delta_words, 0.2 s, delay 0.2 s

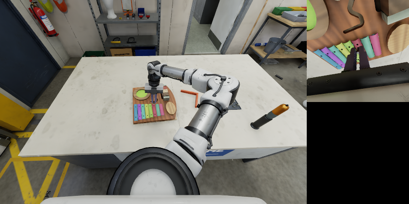R 4 589 468, -1 95 -31, 100 -1 -4, 8. Base. Head 0 52. Camera 657, 0 79 62, 100 0 0

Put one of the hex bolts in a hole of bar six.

R left 2 down 8 close 1 B500500500 E500500
